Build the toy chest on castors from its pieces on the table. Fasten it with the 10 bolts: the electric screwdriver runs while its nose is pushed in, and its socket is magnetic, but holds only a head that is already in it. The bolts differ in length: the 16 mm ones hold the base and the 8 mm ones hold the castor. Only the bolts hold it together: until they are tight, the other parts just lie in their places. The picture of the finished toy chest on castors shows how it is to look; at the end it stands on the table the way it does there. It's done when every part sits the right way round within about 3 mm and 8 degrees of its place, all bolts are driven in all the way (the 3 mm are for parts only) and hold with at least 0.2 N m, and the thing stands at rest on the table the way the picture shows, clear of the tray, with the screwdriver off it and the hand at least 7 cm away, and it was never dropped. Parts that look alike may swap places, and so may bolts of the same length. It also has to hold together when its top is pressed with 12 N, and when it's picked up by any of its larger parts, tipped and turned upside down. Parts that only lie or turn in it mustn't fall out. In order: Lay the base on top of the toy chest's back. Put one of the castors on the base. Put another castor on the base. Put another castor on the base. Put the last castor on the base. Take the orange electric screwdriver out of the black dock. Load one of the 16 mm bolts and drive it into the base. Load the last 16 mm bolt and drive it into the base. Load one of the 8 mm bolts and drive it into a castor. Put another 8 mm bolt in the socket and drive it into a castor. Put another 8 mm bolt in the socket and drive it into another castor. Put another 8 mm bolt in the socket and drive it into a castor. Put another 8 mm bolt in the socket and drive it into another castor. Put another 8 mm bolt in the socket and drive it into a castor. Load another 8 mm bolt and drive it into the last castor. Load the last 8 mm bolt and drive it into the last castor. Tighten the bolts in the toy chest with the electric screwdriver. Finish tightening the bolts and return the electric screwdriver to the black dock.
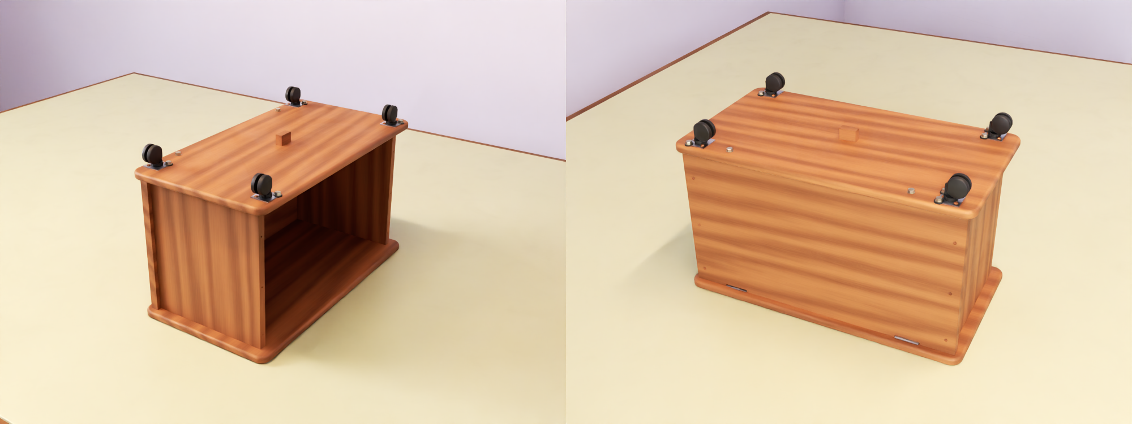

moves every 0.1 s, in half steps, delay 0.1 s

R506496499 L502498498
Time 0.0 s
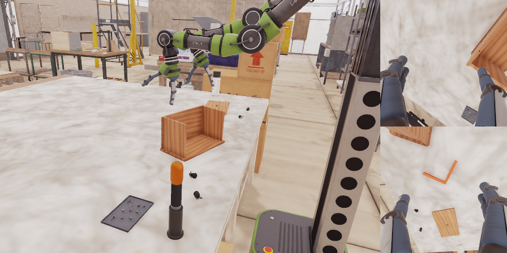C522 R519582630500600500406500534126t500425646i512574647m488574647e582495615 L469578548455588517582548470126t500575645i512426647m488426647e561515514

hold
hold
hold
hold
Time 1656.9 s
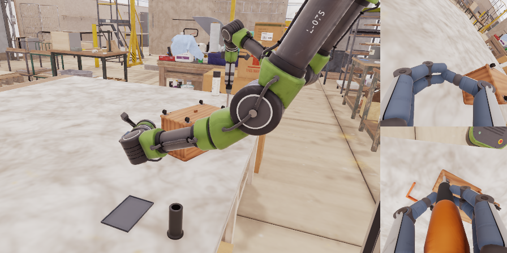C522 R550566568501600501483501401019t500482644i512519646m488518646e602541491 L453598470452542577560451564000t500504629i512497630m488495631e538543384

R491504496
R494506497
R500504498
R502506498
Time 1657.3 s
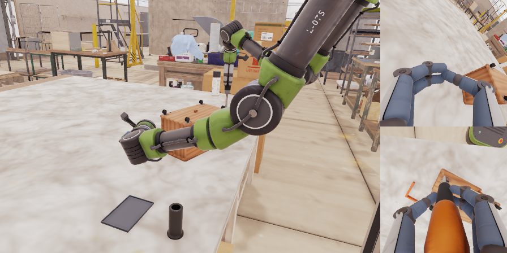C522 R549567568501600501483501401019t500482644i512519646m488518646e602541491 L453599470452542577560451564000t500504629i512497630m488495631e538543384

R504510499
R502516500
R502522500
R502522498
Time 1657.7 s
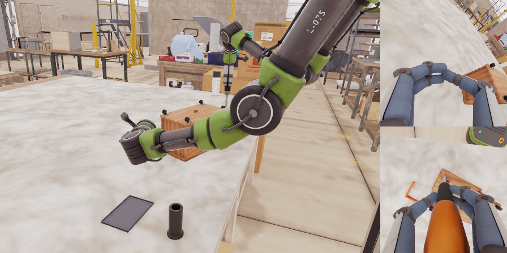C522 R549568568501600501484501401019t500482644i512519646m488518646e602541491 L453598470452542577560451564000t500504629i512497630m488495631e538543384

R502520498
R502520498
hold
R503506496
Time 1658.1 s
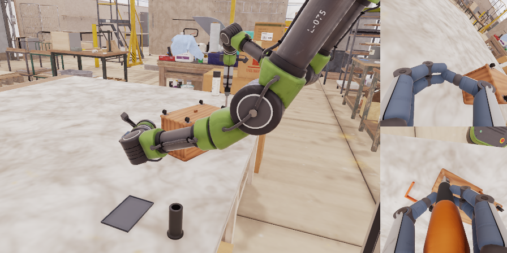C522 R549569568501600501484501401019t500482644i512519646m488517646e602541491 L453598470452542577560451563000t500504629i512497630m488495631e538543384

R505460495
R505418495
R503404496t500520491
R498418500
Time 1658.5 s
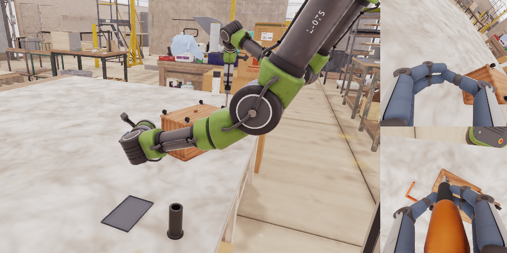C522 R549565568501600501484501401019t500482644i512519647m488517646e601541492 L453599470452542577560451564000t500504629i512497630m488495631e538543384

R498452498
hold
hold
hold
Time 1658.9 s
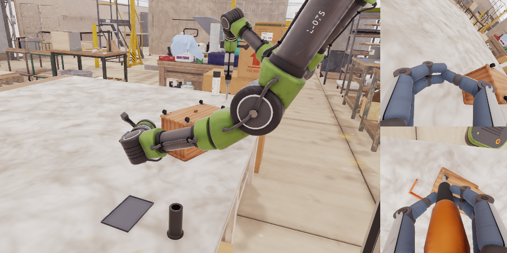C522 R548554568501600501483501401019t500482644i512519647m488517646e599538495 L453598470452542577560451564000t500504629i512497630m488495631e538543384

hold
hold
hold
hold
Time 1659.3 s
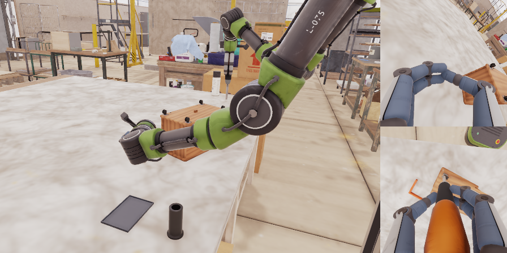C522 R548554568501600501483501401019t500482644i512519647m488517646e598538495 L453598470452542577560451564000t500504629i512497630m488495631e538543384

hold
hold
hold
hold
hold
hold
hold
hold
hold
hold
hold
hold
hold
hold
hold
hold
hold
hold
hold
hold
hold
hold
hold
hold
hold
hold
hold
hold
Ri500482493
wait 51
R502490498
R497484493500498500500
R478480475500490500500
R454480452500480502500
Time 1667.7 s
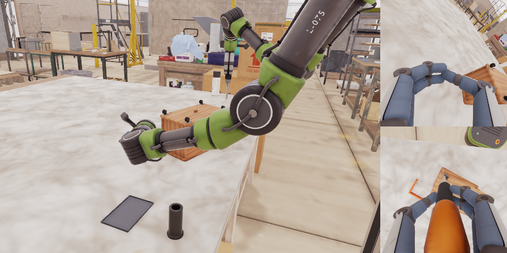C522 R548554568501600501484501401019t500482644i512519646m488517646e598538495 L453598470452542577560451564000t500504629i512497630m488495631e538543384

R430484429500470502500
R414490416500464500500
R406496406500460500500
R405498404500458500500
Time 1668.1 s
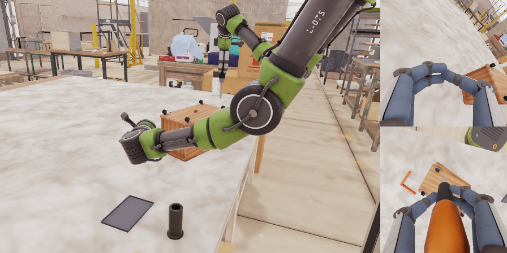C522 R538552559501600501498501400019t500482644i512519646m488517646e595538492 L453598470452542577560451564000t500504629i512497630m488495631e538543384

R408500405500458502500
R412500406500460502500
R412502406498460502500
R412502408498460502500
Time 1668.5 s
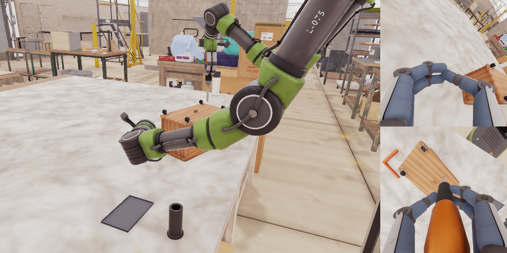C522 R521552543501600501523501403019t500482644i512519646m488517646e590538486 L453599470452542577560451564000t500504629i512497630m488495631e538543384

R414502408500460502500
R423508416500462502500
R445520436500474502500
R470532464498484502500
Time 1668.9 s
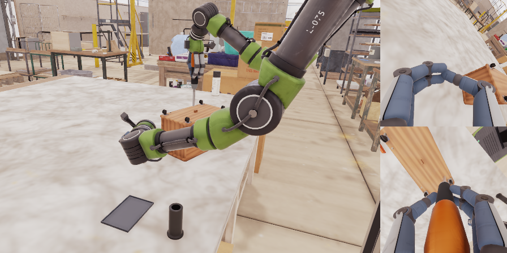C522 R506553528500600501545501411019t500482644i512519646m488517646e585536481 L453599470452542577560451564000t500504629i512497630m488495631e538543384

R491530486
R500520498
hold
hold
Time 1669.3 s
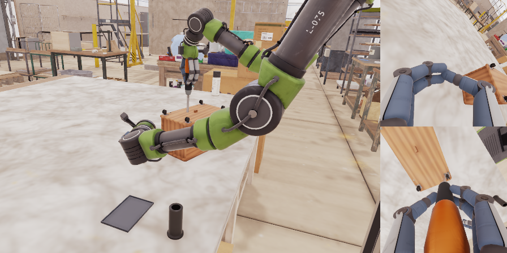C522 R502558523500600500551500414019t500482644i512519646m488517646e585537479 L453599470452542577560451564000t500504629i512497630m488495631e538543384

hold
hold
R502496500
hold
hold
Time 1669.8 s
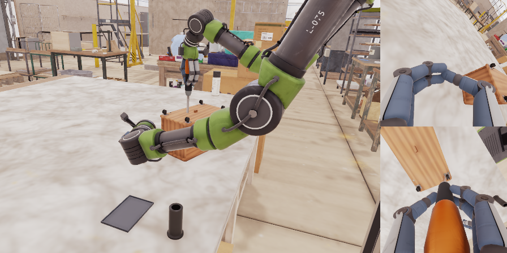C522 R502559523500600500551500414019t500482644i512519646m488517646e585537479 L453599470452542577560451564000t500504629i512497630m488495631e538543384

hold
R502496498
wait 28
R502500500
R504510501
R506520501
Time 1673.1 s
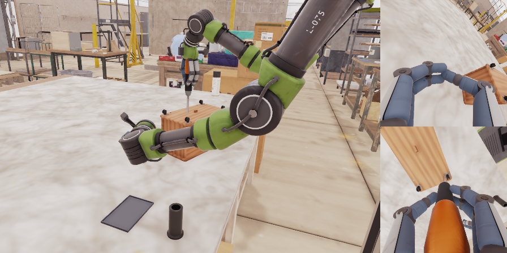C522 R502559523500600500551500414019t500482644i512519646m488517646e585537479 L453599470452542577560451564000t500504629i512497630m488495631e538543384

R506528499
R504528499
R504522499
R504516499
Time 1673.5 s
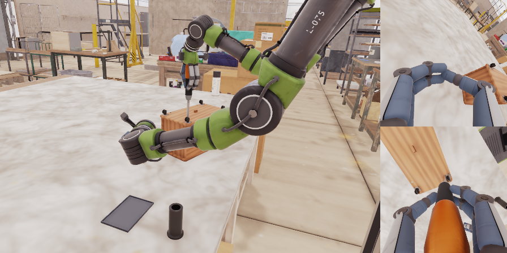C522 R502564524500600500551500414019t500482644i512519646m488517646e587538479 L453599470452542577560451564000t500504629i512497630m488495631e538543384

R505508497
R505504497
R503500496502500500500
hold
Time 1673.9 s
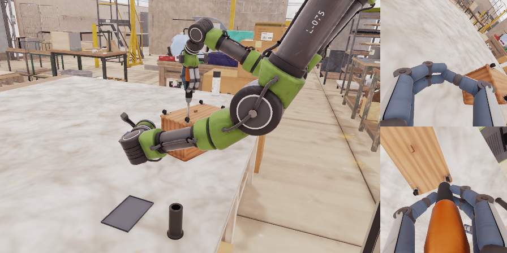C522 R502566523500600500551500414019t500482644i512519646m488517646e588538478 L453599470452542577560451564000t500504629i512497630m488495631e538543384

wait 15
Rt500519492
hold
hold
hold
hold
hold
hold
hold
hold
hold
hold
hold
hold
hold
hold
R504498499
R505500495
R503502494
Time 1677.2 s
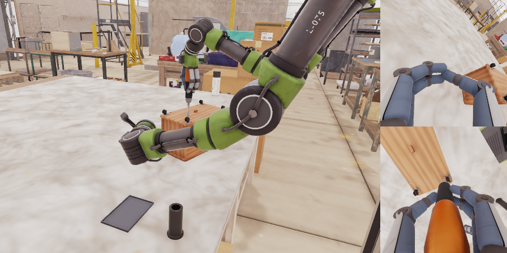C522 R502567523500600501551501414019t500482644i512519646m488517646e588539478 L453599470452542577560451564000t500504629i512497630m488495631e538543384

hold
R502502498
R502502500
R502508500
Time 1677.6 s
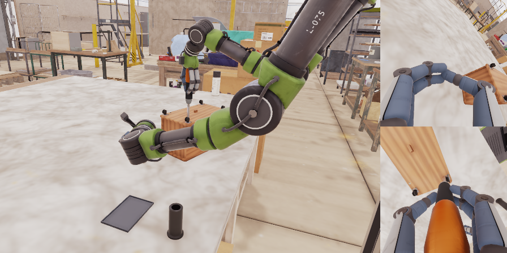C522 R502567523500600501551501414019t500482644i512519646m488517646e589539478 L453599470452542577560451564000t500504629i512497630m488495631e538543384

R502516498
R502522498
R502524498
R504522501
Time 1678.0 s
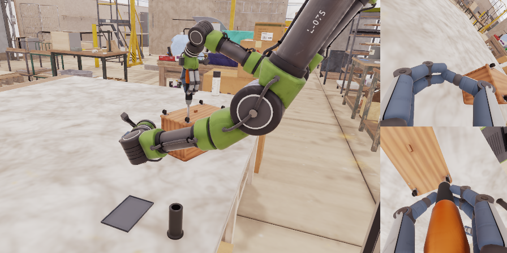C522 R502569522500600501551501414019t500482644i512519646m488517646e589539478 L453598470452542577560451563000t500504629i512497630m488495631e538543384

R504520499
hold
R504518499t500520491i500483494
R506482501
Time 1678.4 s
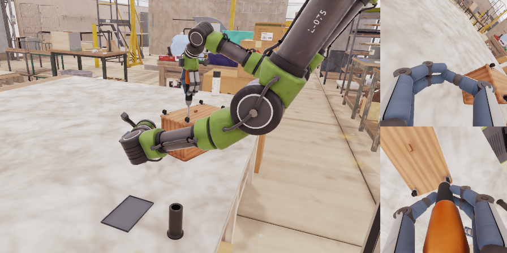C522 R502569523499600501552501414019t500482644i512519646m488517646e589539478 L453598470452542577560451563000t500504629i512497630m488495631e538543384

R507430503
R511412504
R512422502
R520464494
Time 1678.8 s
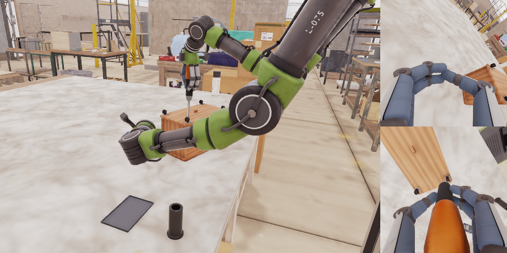C522 R503562523500600501551501414019t500482644i512520647m488517646e587538478 L453599470453542577560451564000t500504629i512497630m488495631e538543384

R525494487
R525518485
R519530487
R508534489i500482493
